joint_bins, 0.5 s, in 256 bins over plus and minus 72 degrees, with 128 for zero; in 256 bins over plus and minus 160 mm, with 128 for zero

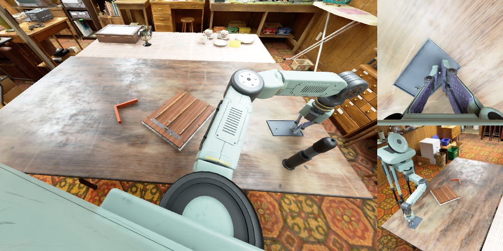R joints -1 99 96 72 80 88 -40, 733 -360 782, 0 0 -100, -51 -86 0, 6. Torso joints 564. Base. Head 19 53. Camera 226 23 1285, 56 19 -80, 32 -95 0

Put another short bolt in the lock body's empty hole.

112 133 126 143 124 128 104 13 128 128 128 128 128 128
